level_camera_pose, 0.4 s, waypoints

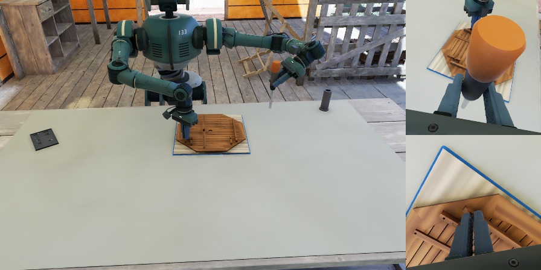R -86 751 1128, 0 100 0, -75 0 66, 5. L 292 547 1219, -79 60 -17, -21 -1 98, 29. Base. Camera 793, -1 55 83, 100 1 0
R479688532500600500425500566005 L573637555421560483479499598029 B500500500

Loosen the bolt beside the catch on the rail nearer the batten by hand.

R478688532500600500402500482000 L573636555421560483479499598000
